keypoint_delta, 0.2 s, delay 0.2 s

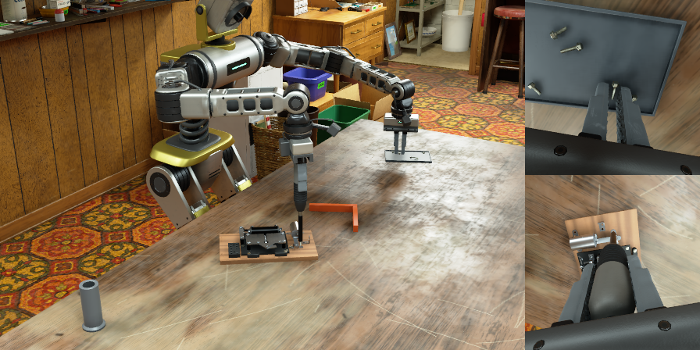R 78 670 1562, 5 100 0, 13 0 -99, 32. L 440 838 2218, 2 100 3, -98 1 22, 10. Base. Camera 853, -1 38 92, 100 2 0

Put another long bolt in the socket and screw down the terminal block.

R500500500505499468496499531 L500502500509500498490500503 B500500500
